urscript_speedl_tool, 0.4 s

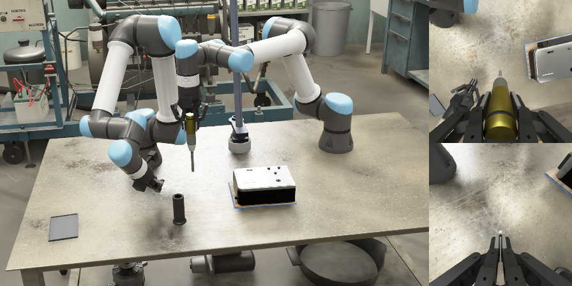R -236 976 1707, 32 79 53, 88 -4 -47, 2. L -103 754 1761, 1 100 -1, 99 -1 -13, 37. Camera 1045, -1 43 90, 100 3 0

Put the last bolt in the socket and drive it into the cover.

speedl(in_tool([0.099, 0.102, 0.081, -0.77, 0.50, 0.85]), a=5) # right
rq_move(255) # right
speedl(in_tool([-0.001, -0.002, 0.004, 0.00, 0.00, 0.00]), a=5) # left
rq_move(175) # left
